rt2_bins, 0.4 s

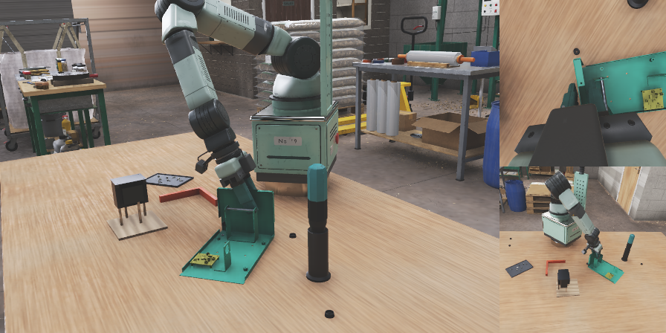R 28 355 74, -42 1 -91, 3 100 -1, 24. Camera -294 1335 479, 30 -91 -29, -95 -30 -5

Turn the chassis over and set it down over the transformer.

0 128 128 128 128 128 128 255
